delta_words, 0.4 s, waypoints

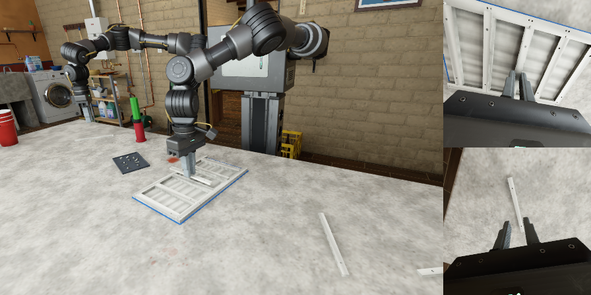R -626 291 1056, 0 100 0, 32 0 -95, 27. L -109 345 622, 0 100 0, -60 0 -80, 11. Base. Camera 388, -1 40 92, 100 3 0

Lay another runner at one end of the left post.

R right 2 down 53 away 1 close 1 L right 7 down 16 near 6 close 11
